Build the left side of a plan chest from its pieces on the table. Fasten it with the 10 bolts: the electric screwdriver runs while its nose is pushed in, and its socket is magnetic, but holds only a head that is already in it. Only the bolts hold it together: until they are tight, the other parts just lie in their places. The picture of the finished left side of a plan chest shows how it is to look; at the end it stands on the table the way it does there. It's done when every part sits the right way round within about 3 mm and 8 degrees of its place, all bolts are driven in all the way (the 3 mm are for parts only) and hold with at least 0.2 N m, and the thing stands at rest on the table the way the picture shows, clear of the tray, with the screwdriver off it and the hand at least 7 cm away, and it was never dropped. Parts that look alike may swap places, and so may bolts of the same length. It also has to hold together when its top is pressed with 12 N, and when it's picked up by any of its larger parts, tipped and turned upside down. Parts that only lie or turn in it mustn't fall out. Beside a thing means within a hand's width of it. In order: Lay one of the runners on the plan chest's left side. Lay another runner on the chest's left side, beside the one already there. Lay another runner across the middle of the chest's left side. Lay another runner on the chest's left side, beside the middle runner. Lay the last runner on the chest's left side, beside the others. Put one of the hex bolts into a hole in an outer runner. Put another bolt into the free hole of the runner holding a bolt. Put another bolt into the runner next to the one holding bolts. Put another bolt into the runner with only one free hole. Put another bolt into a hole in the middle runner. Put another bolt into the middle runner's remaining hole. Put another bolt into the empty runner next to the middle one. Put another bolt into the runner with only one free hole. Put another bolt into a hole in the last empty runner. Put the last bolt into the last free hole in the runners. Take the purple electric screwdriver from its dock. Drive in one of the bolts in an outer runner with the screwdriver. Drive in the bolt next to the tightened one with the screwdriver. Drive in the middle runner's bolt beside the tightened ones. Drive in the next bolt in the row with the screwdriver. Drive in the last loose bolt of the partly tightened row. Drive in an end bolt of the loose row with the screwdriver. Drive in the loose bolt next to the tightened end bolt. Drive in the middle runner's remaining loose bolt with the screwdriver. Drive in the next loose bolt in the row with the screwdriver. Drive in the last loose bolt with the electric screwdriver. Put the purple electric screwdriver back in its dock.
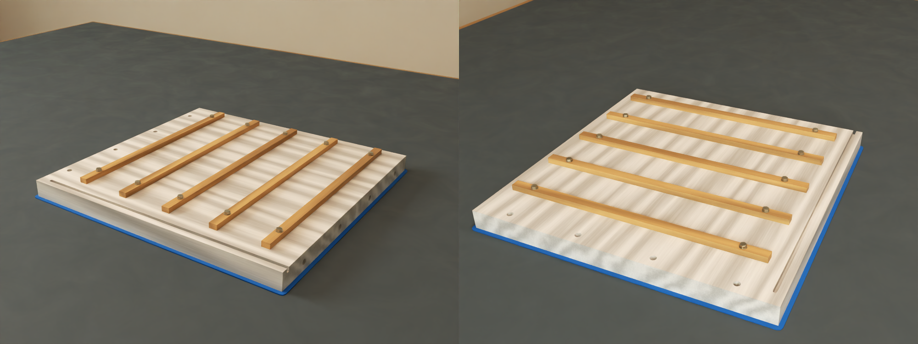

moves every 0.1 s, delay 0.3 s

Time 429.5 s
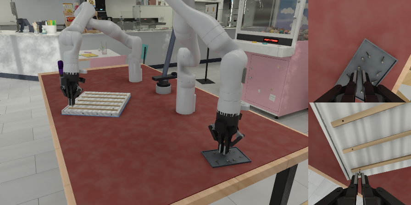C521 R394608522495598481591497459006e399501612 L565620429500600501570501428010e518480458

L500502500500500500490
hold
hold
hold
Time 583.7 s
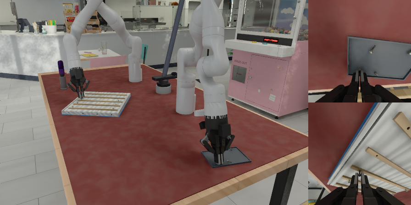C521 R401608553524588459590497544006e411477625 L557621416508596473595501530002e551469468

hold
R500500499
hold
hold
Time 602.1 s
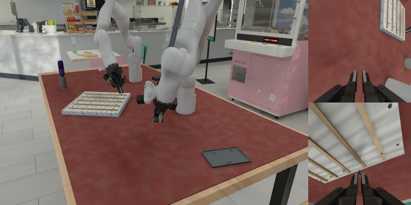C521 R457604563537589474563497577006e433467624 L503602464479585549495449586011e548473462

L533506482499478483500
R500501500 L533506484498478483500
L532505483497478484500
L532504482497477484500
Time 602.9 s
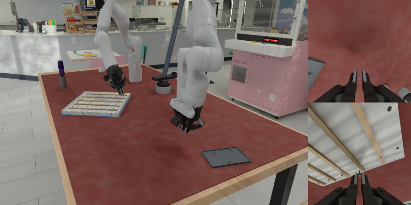C521 R457606563537589474563496577006e433467623 L529607448493593537426470561011e543471465

L532508483495478487500
L533512484496481489500
L531515485497488493500
L523516489499495497500
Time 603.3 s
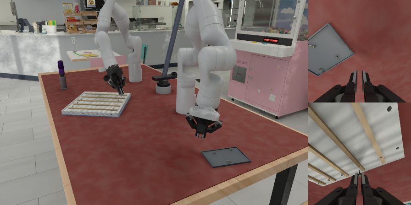C521 R457606563537589474563496577006e433467623 L543610440501595530406491532011e541471464

L513512493
L503508497
hold
hold
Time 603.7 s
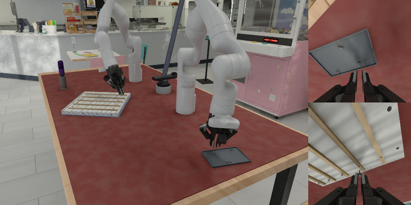C521 R457606563537589474563496577006e433467623 L555616434504596527401500517011e542475459

L500500500
hold
hold
hold
hold
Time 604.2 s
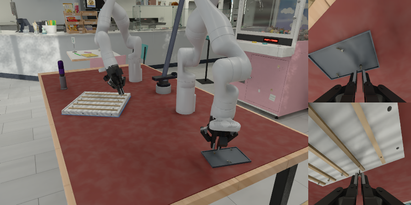C521 R457606563537589474563496577006e433467623 L555617433505596527402500517011e542477458

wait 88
R499500500 L500500501502499500500
R498501501500500499500 L500501501505499499500
R498502501 L499502501506500499500
R498503501 L499504501507501499500
R499503501 L500505501505500499500
L499505501
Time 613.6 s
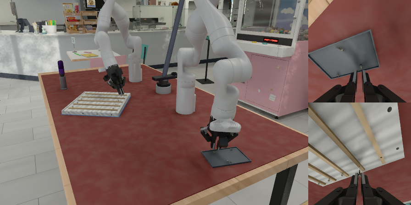C521 R456606563537589474563496577006e431468623 L555618434505595531401500517011e541480455

R500502500 L500504500
L500504500
L500504500
L500502500500500500489
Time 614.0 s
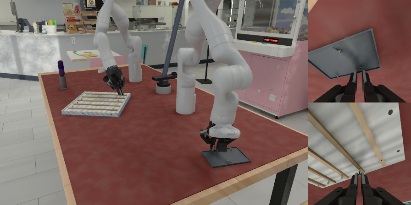C521 R456607564538589474563496577006e430468623 L555619434506593536401500517011e541483452

hold
L500501500
hold
hold
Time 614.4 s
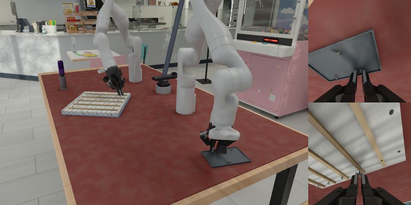C521 R456607564538589474563496577006e430469623 L555621434506593537401500517010e541484452

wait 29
R500500500501500500500
hold
R500501500
R500503500
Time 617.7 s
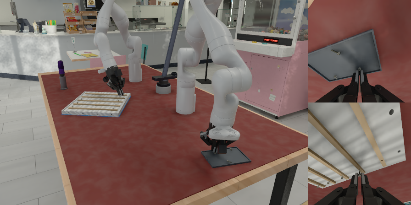C521 R456607564538589475563495577006e431469622 L555621434506593536401500517002e541484452

hold
R500502500
R500502500
R500503501
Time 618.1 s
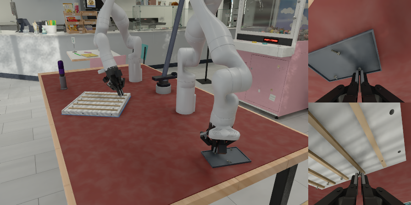C521 R456608564538589475563495577006e431469622 L555621434506593536401500517002e541484452

R500503500
R500503500
hold
hold
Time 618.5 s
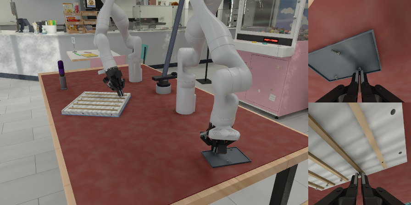C521 R456609564538589475563495577006e430470621 L555621434506593536401500517002e541484452

hold
hold
hold
hold
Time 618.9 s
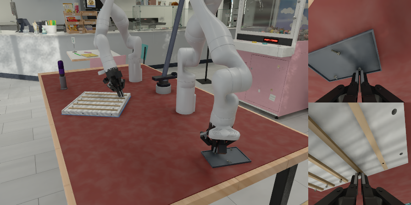C521 R456609564538589475563495577006e430470621 L555621434506593536401500517002e541484452

hold
hold
hold
hold
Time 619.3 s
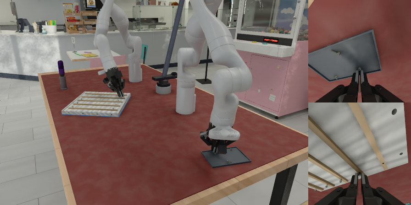C521 R456609564538589475563495577006e430470621 L555621434506593536401500517002e541484452

hold
hold
hold
hold
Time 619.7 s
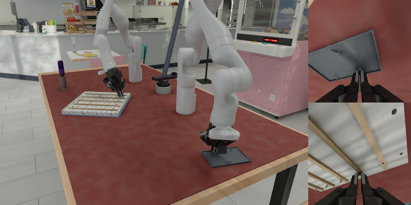C521 R456609564538589475563495577006e430470621 L555621434506593536401500517002e541484452

hold
hold
hold
hold
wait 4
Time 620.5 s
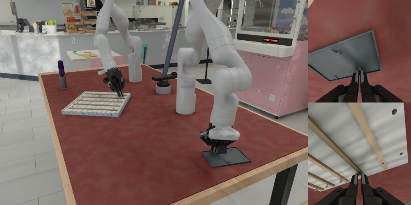C521 R456609564538589475563495577006e430470621 L555621434506593536401500517002e541484452

hold
hold
hold
hold
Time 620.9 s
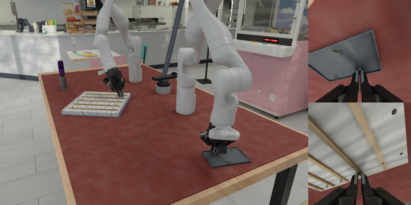C521 R456609564538589475563495577006e430470621 L555621434506593536401500517002e541484452

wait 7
R500500500500500500514 L500499501
R500500500500500500506 L500495501
R500498500 L496490504
R501495499 L487484508500501500500
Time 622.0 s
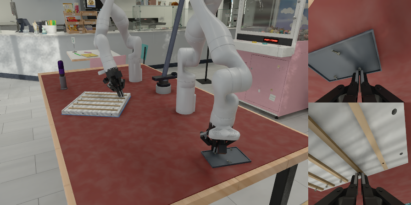C521 R456609564538589475563495577006e430470621 L555621434506593537401500517002e541483452

R501491493 L475483513501504504500
R500488483 L467485516502510510500
R498484471 L464488521503515515500
R497481462 L464490522503517518500
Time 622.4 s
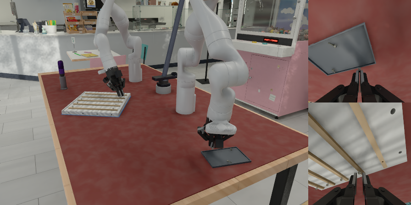C521 R456607562538589475563495577012e431469622 L549615437505593537402498519002e539478456

R497480456 L465493523502518520500
R499481454 L465495523501518522500
R500480451 L465495522500518522500
R499479449500500501500 L466496521500518522500
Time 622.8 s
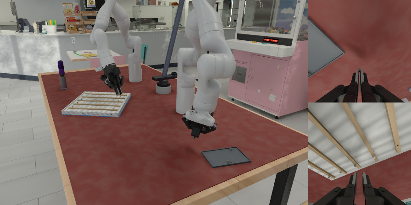C521 R455601550537589475563495577012e436469619 L536611446494592540411477539002e541475460

R498480448 L465496520499518522500
R497482449 L465496519498517522500
R496485451 L466496517497516521500
R497487453 L468496517497516521500
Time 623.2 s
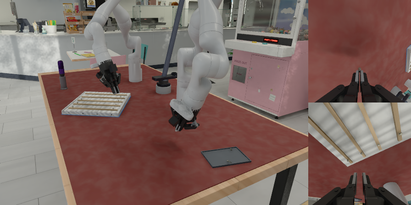C521 R454592529537590475563495577012e442473611 L521608456478587544436453561002e548473462

R499490455499499501500 L468495517496515521500
R500495460 L467494517495514522500
R502500468 L465494518494515523500
R502506481 L464494519493515523500
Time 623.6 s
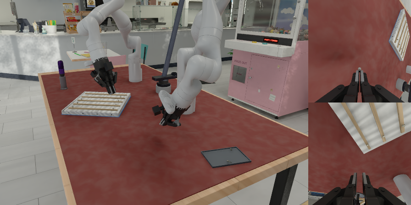C521 R453585506536590476563496578012e444487597 L504605465462579548474441577002e557476461

R502507491 L464494521493514523500
R500505497 L466494521492513523500
L467495521491512524500
L466495520490512524500
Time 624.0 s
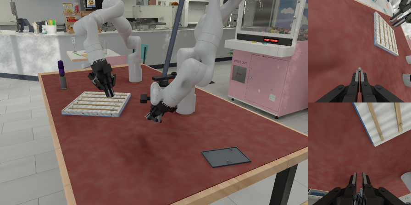C521 R454586497536590476563496578012e444496591 L489602474448569551511447584002e565481458

L466495520490511523500
L466495519490510523500
L466496520489510524500
L464497519488509523500
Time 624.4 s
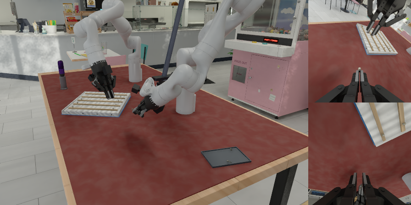C521 R454587497536590475563496578012e444496591 L475599483437557553542468585002e574493452

L464497520490507520500
L466497519493504513500
L471498517497501507500
L482501511499500502500
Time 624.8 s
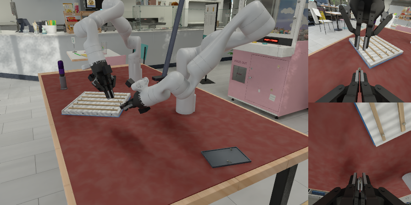C521 R454587497536590475563496578012e444496591 L461598492428543554560498580002e579512442

L491503506
hold
R500500500 L499501501
L500501500
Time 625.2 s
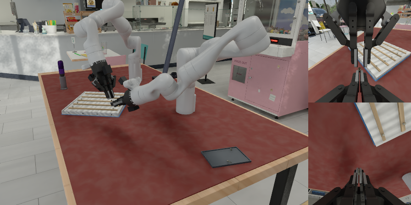C521 R454587497536590475563496578012e444496591 L452598497426541554560504580002e575519438

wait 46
R501501499
R501502498501500500500
R501504497
R501505497
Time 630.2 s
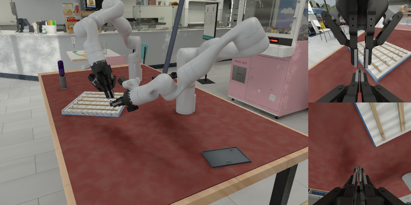C521 R454587497536590475563496578012e444496591 L452598497426541554560504580002e575520438

R501505498
R502504498
R501503499
R501503500
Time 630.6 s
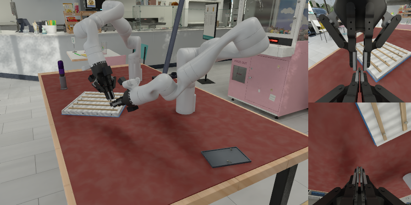C521 R454588495536590476563496578012e444498590 L452598497426541554560504580002e575519438

R501502500
R501501499500500500488
hold
hold
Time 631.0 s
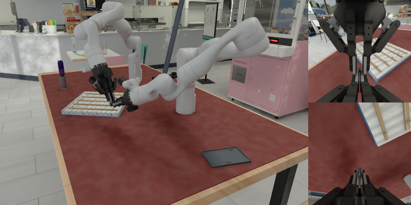C521 R455590495536590476563496578012e444499589 L452598497426541554560504580002e575519438

R500501500
hold
hold
hold
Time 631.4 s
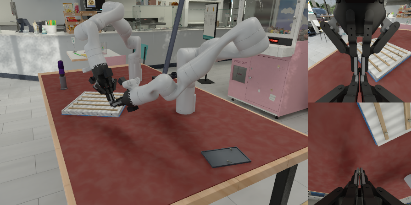C521 R455590495536590476563496578006e444499589 L452598497426541554560504580002e575519438

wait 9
L500500500500500501514
L500500500500500501505
L500499500500500500500
hold
hold
hold
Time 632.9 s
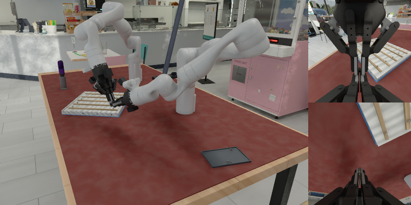C521 R455590495536590476563496578006e444499589 L452598497426540554560505580018e575520438

hold
R501499502 L501500499
R500497504 L504499497
R493495510 L512500493500500500503
R483494517 L522500489500500500503
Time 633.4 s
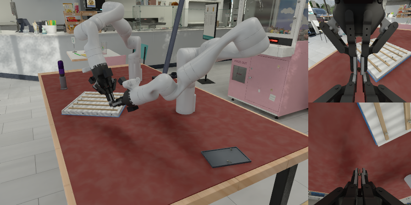C521 R455590495536590476563496578006e444499589 L452598497426541554561504579011e575520438

R475498527500501499500 L531501484503498496503
R473505536500500498500 L537503480506496489495e512466520
R471506540499500498500 L539504480509494484500
R471505541498500498500 L539504481510493481500
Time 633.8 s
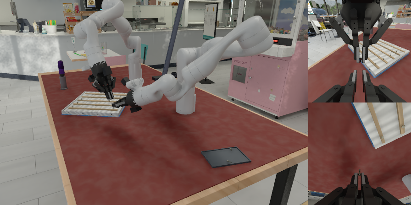C521 R450588501536590476563496578006e441492594 L459598494426541554560504580014e582516442

R471506541 L538504482511492478500
R472508542499500498500 L537503484511491477500
R472507541499500498500 L538503484510490478500
R471507542499500498500 L540503483510489478500
